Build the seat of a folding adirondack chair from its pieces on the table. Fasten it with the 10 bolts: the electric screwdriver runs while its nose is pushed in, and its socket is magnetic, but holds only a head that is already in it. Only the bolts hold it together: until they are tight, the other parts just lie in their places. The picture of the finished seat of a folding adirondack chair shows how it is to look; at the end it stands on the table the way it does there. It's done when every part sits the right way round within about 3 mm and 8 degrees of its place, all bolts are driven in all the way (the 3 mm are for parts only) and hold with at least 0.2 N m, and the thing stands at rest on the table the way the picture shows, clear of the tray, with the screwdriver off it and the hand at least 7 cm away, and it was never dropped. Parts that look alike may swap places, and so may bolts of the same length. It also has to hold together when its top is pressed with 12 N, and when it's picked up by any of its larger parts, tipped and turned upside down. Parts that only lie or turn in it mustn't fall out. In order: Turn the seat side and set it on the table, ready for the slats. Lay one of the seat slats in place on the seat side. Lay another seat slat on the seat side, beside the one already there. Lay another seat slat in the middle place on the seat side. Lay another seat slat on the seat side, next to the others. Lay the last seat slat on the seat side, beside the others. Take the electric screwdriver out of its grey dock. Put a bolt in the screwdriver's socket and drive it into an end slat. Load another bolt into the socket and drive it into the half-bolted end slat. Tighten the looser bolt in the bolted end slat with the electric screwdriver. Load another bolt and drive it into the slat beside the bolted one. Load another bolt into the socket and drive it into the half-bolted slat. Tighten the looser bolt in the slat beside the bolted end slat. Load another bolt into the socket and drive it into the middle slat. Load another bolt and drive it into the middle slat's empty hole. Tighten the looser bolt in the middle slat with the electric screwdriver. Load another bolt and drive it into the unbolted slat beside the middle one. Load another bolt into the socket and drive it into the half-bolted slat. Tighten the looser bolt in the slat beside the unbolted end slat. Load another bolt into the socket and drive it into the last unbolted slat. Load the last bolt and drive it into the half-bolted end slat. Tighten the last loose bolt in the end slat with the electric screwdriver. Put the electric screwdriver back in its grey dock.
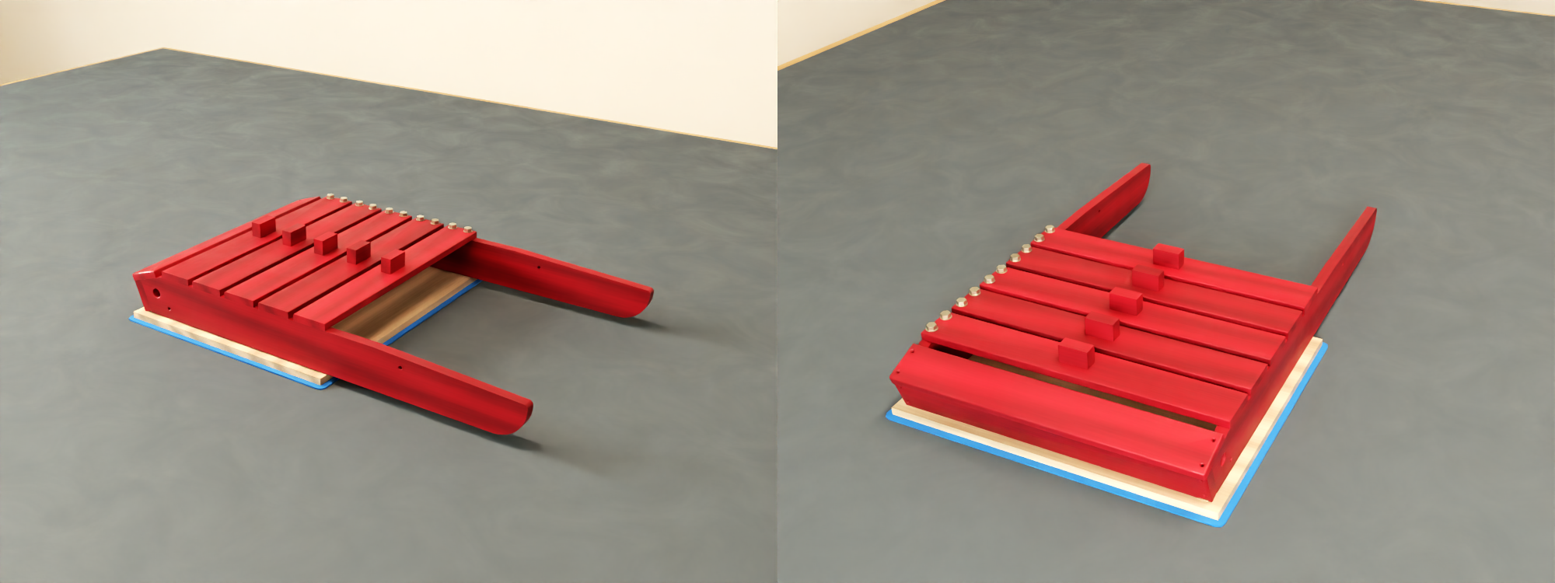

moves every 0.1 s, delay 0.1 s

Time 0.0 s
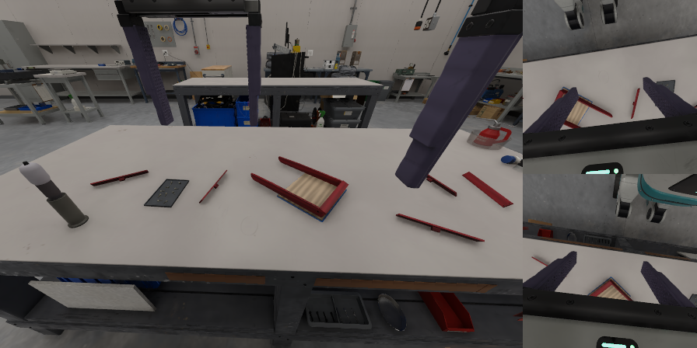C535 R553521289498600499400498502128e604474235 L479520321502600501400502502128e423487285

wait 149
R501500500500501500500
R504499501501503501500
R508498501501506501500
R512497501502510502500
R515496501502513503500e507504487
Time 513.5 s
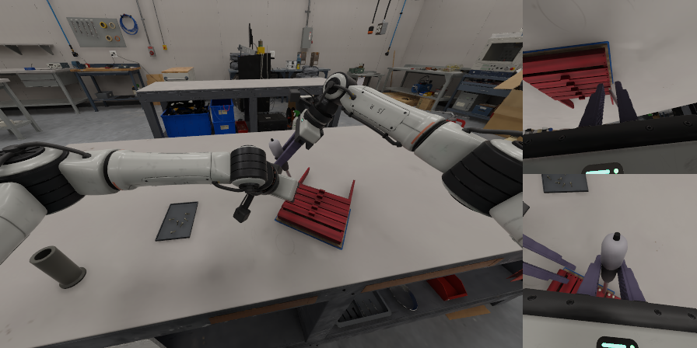C535 R514569378450585519519489598030e577531300 L516588354535574558412504547022e418534303

R503487499500500505500 L448503490490498505500
R506483498500500509500 L447503489490498505500
R510485497500500514500 L447504489490498506493
R513490496499500517500 L449504489490498505500
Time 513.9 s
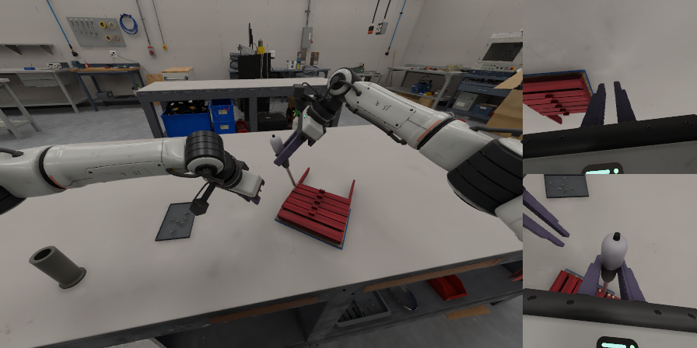C535 R515566378446582519519490598030e580531299 L490589349527585546410505544018e402532296

R515493496500500518500 L449504489490498505500
R516496496500499517500 L448504489490498505500
R515498497500499515500 L448505489491498505500
R512500497500500512500 L448506490491498505500
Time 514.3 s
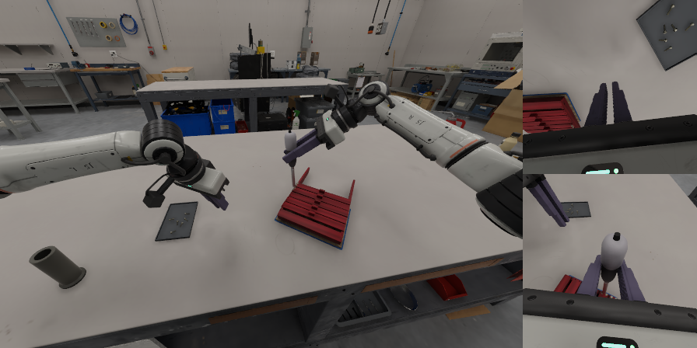C535 R522563376427565519521496598030e593539295 L467590343519592534409504540011e389531287

R507500498500500508500 L450508489491498505500
R503499499500500504500 L452511489492498505500
L457516491493498505500
L466519493494499504500
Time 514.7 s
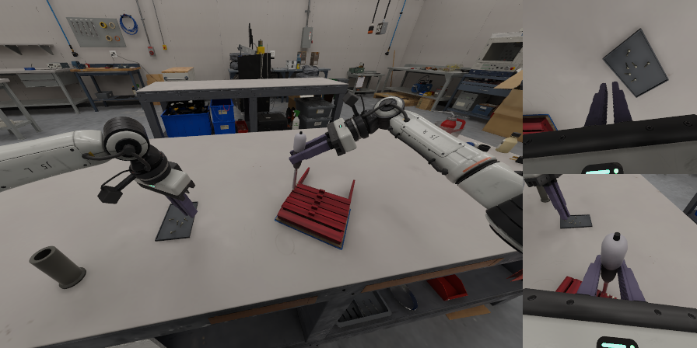C535 R525564375419555518521498598030e597545292 L445594339512597522407503537011e380533278

R501500500 L478519496496499503500
L489517498
L495513500
L498507500
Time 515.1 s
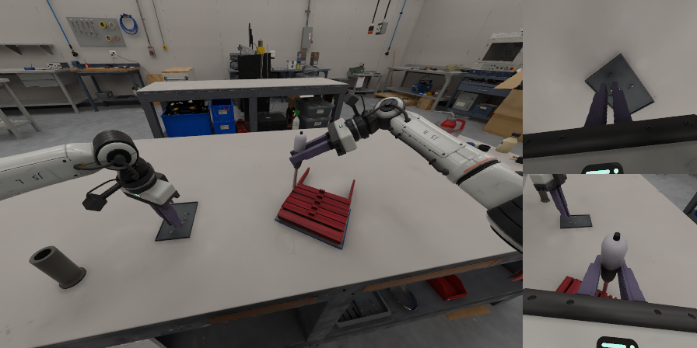C535 R526564375419555519521498598030e597545292 L435602337508598517407502536011e377535274

L500503500
L501501500
hold
L500500500
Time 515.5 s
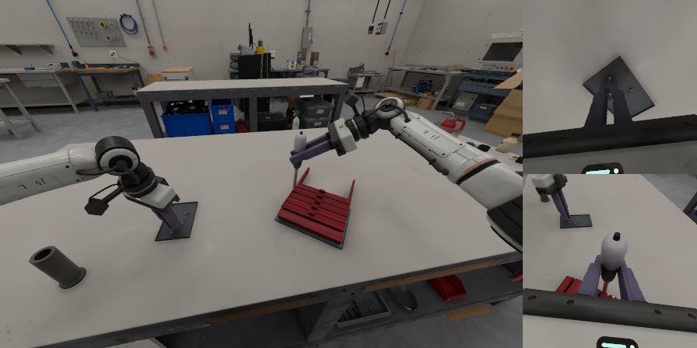C535 R526564375419555519521498598030e597545292 L434604337508598517407501536011e377536274

hold
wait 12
L500500500499500500500
hold
R500499500
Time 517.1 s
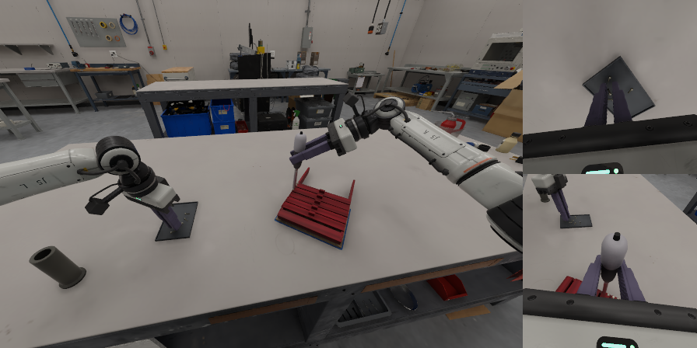C535 R526564375419555519521498598030e597545292 L434604337508598516407502536011e377536274

hold
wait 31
R500500500 L500502499500502500500
R499501500 L500504499500504500500
R499502500 L500506499500504500500
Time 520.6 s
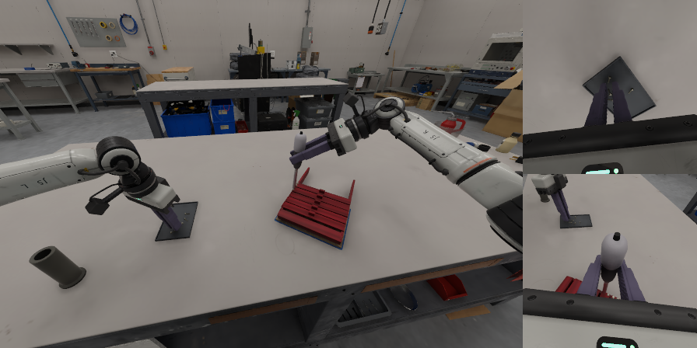C535 R526564375419555519521498598030e597545292 L434605337508598516407502538011e377536274

R499503500 L500506500
R500505499 L500505500
R501507499 L500504500500500500503
R501510500
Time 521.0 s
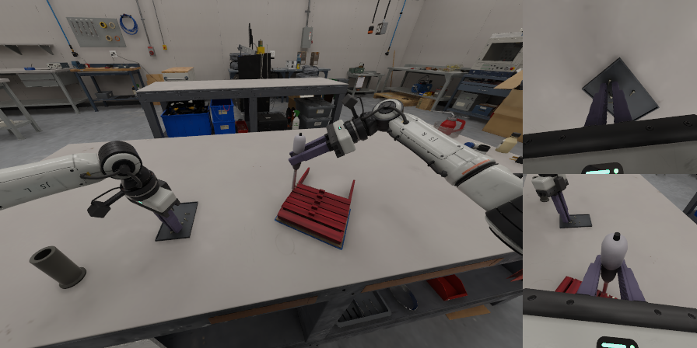C535 R525565375419555519521498598030e597545292 L434607337509598515408502540011e377537274

R501510500 L500501500
hold
R500508499 L500501500500500500493
hold
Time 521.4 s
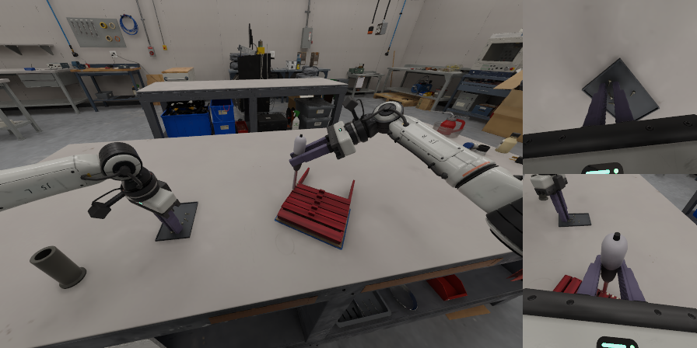C535 R526566376419555520522497598030e597546292 L434607337509598516408502540014e377537274

hold
hold
hold
hold
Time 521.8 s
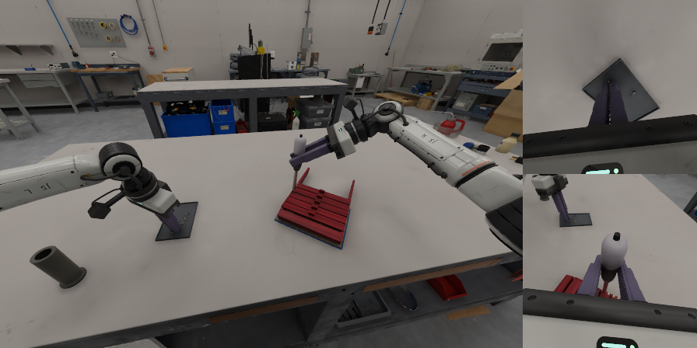C535 R525566375418555519521498598030e597546292 L434607337509598516408502540003e377537274

L500501501500500500495
hold
hold
hold
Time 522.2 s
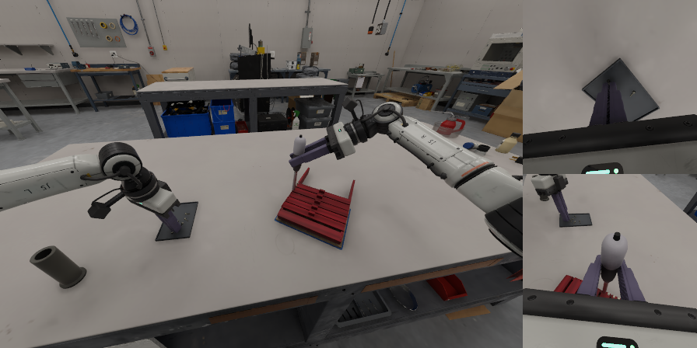C535 R525566375418555519521498598030e597546292 L434607337509598516408502540002e377537274

hold
L500501500
hold
hold
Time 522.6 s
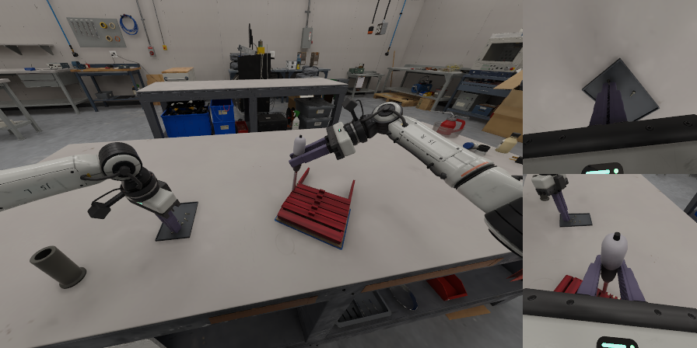C535 R525566375418555518521498598030e597546292 L434607337509598516408502540002e377537274

hold
hold
R500507500
hold
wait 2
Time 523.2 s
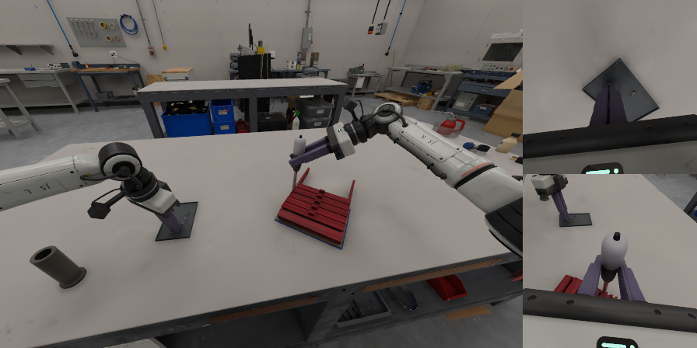C535 R525567375418555519521498598030e597546292 L434607337509598516408502540002e377537274

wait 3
R499505500
R499503500
R499502500
R499501500
hold
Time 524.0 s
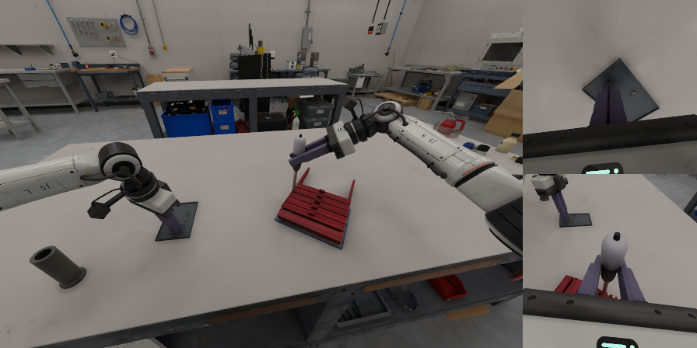C535 R525566375419555519521498598030e597546292 L434607336509598516408502540002e377537274

hold
hold
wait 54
R498502500500500499500 L500498501
R495503499501500497500 L500493500
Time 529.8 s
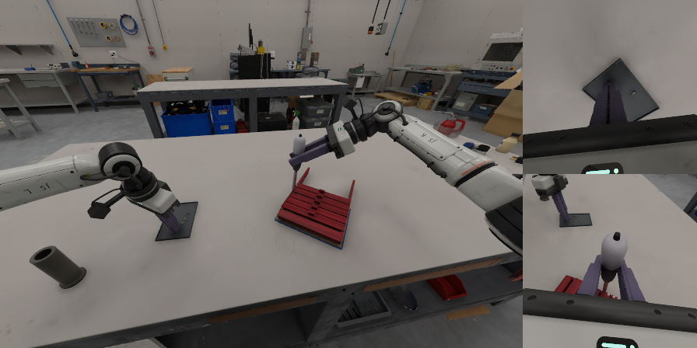C535 R525566375419555519521498598030e597546292 L434607336509598516408502540002e377537274

R491504497503500492500 L502484501499497497500
R487505495505500488500 L505476503498492494500
R484507494505500485500 L509474506497487490500
R483509494506500483500 L515476508495482486500
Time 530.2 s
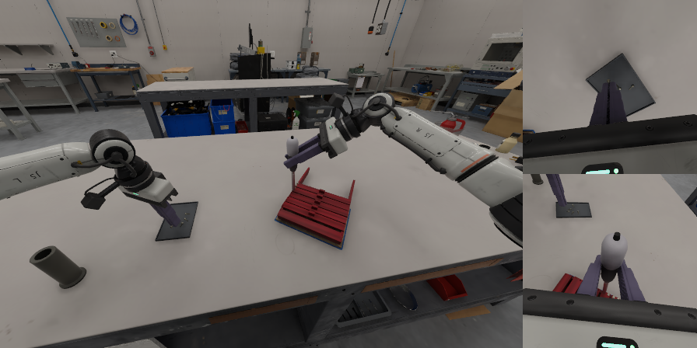C535 R521566374426564522521491597030e597543292 L435601337512598515406506535002e377536274

R484510494506499484500 L518481510493479483500e502496503
R486509495505499486500e490491505 L521487512492478482500
R490507496504500489500 L523492514491477483500e504503505
R493503498502500493500 L523495514490478483500
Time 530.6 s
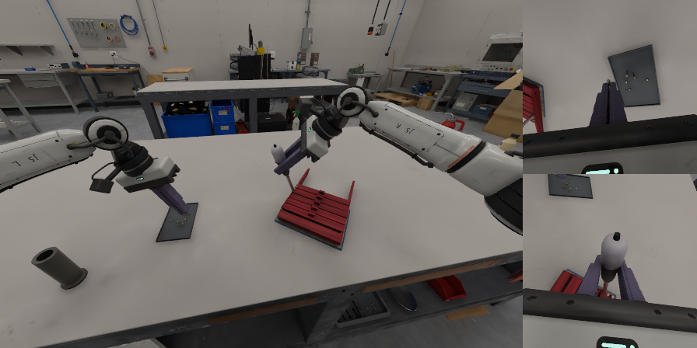C535 R513570371446579529516477596030e593537295 L445592342534593512406534499002e378536276

R496494499501501498500 L523495514489479483500
R497484499500503500500 L522497513487479483500
R497475500500510500500 L521497512486480483500
R496471501500518500500 L521498512485481483500
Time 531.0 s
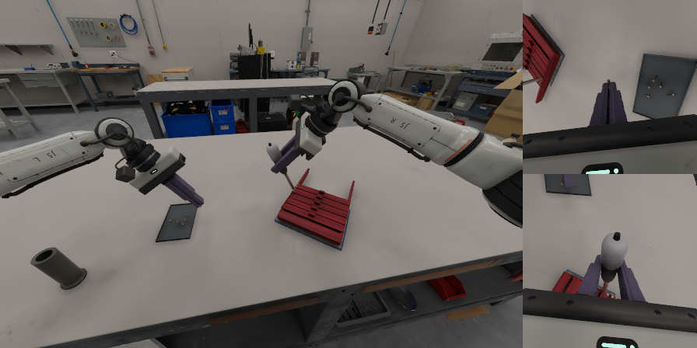C535 R511566370450581531520475595030e591534295 L455590348554584509424553461002e380539279

R494473501500526501500 L521499512483482484500
R493477501501532502500 L521499513482483485500
R491481501502534504500 L521498512482483485500
R489483501504535505500 L521499512481484485500
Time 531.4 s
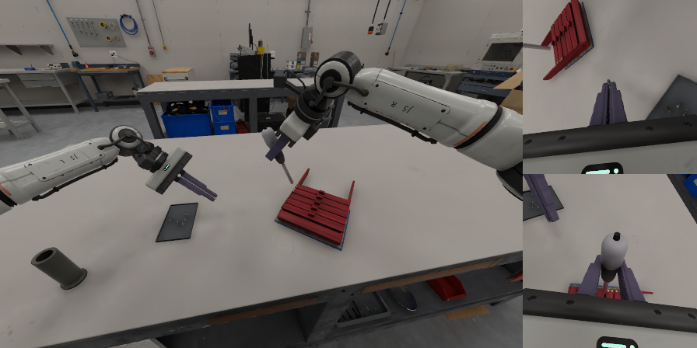C535 R509556370466580550557475578030e589525295 L464590354571570505453553429002e385543283

R488484501505535507500 L522499512479486485500
R487485500507535509500 L523498511478487485500e516511512
R486487499509534510500 L524498511478487486500
R484487498510533511500 L525497511477488486500
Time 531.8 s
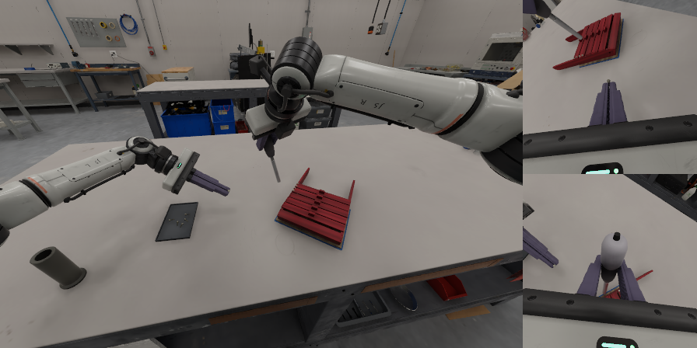C535 R503549369490572569591479536030e579516297 L474588360584554502481533408002e392548288

R484489498512531512500 L526498509478491487500
R484495498512528511500 L526499507481493489500
R486500498511522509500 L524499505486495492500
R490505498508514507500 L519499502492497496500
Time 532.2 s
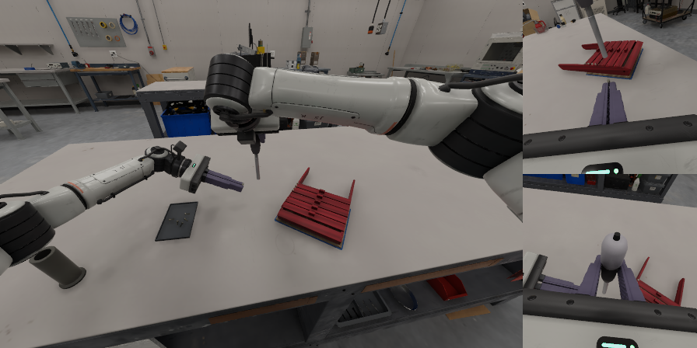C535 R495546367512559580599493490030e562514298 L485587364593537498497504400002e401554294

R495508498504507504500 L514499501497498498500
R498507499501503502500 L509500500
L504500499
R500501500
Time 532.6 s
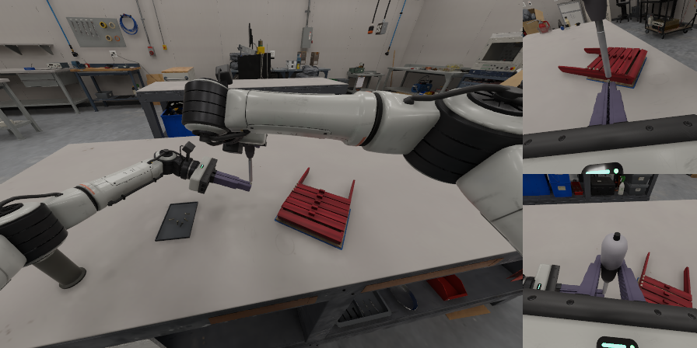C535 R493549366518555582598499479030e555516299 L491586364594534499499499400002e404555295

hold
hold
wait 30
R500501499
R500503500
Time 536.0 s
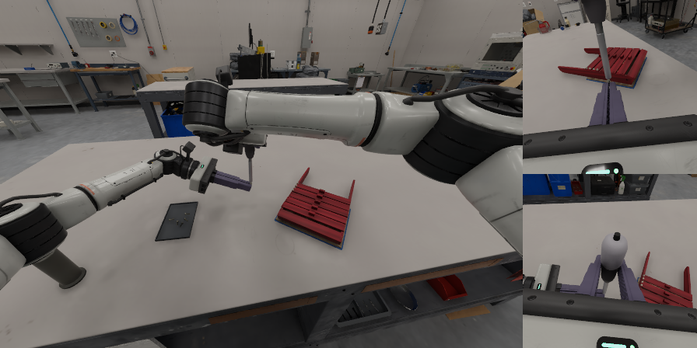C535 R493549366518555581598499479030e555516299 L491586364594534499499499400002e404555295

R500504500
R500504500
R500503499
R499502500
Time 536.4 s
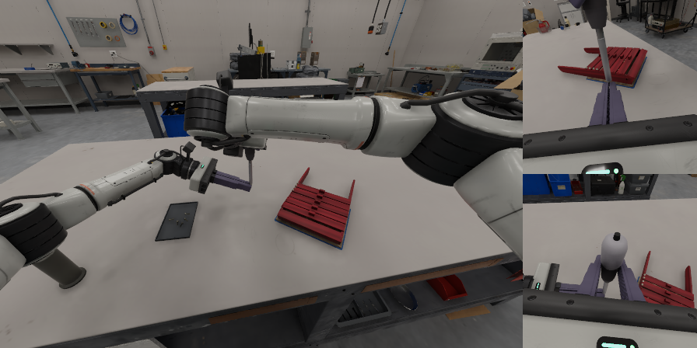C535 R493551366518555582598499479030e555517299 L491587364594535499499499400002e404555295

hold
R499501499
hold
R501500499500500500500
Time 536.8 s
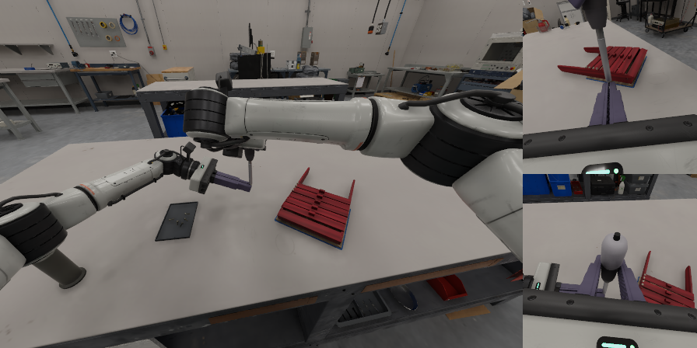C535 R493551366518555582598499479030e555517299 L491587364594535499499499400002e404555295

hold
R502501500
R501501501
R500501502
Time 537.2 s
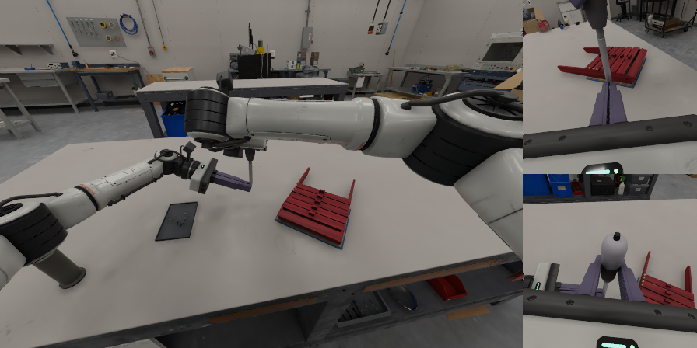C535 R493551366518555582598499479030e555517299 L491587364594535499499499400002e404555295

R499501501 L500498500
R498501500
R498501499
R499501498
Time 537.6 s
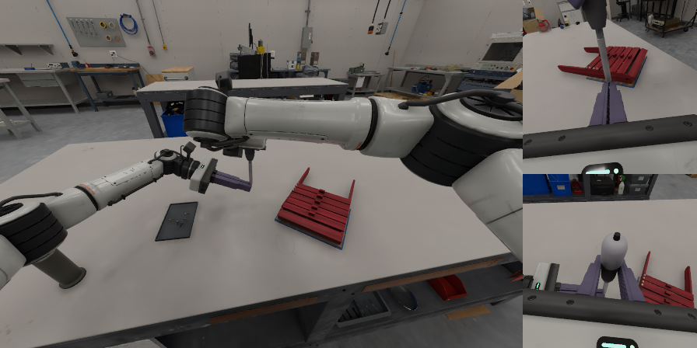C535 R493551367518555582598499479030e554517299 L491587364594535499499499400002e404555295

R500501498
R502501499
hold
R502502501
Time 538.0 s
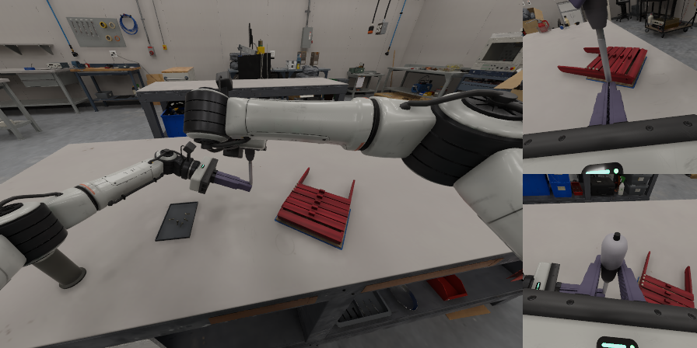C535 R493551366518555582598499479030e555517299 L491587364594535499499499400002e404555295

R500502502
R499501502
R499501502
hold
